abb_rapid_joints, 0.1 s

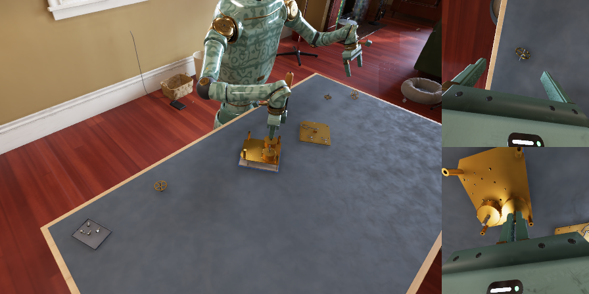R joints 61 51 -50 96 110 -124 44, 510 -330 113, 0 0 -100, -56 83 0, 5. L joints 26 49 -5 120 88 -130 69, 481 398 155, 39 14 -91, 2 -99 -14, 110. Torso joints 283. Base. Camera 1032 -1094 866, -55 49 -68, 67 74 0
T_ROB_R: MoveAbsJ [61.3,50.9,-50.3,95.8,110.2,-123.7,43.7], vmax, fine, tool0;
T_ROB_R: g_MoveTo 5.2;
T_ROB_L: MoveAbsJ [25.9,48.6,-4.5,120.3,87.8,-130.1,69.4], vmax, fine, tool0;
T_ROB_L: g_MoveTo 110.0;
Set_torso [283.5];
Set_base [0.0,0.0,0.0];

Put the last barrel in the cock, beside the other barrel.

T_ROB_R: MoveAbsJ [61.0,50.8,-50.2,95.8,110.0,-123.6,43.2], vmax, fine, tool0;
T_ROB_R: g_MoveTo 0.0;
Set_base [0.0,0.1,0.0];
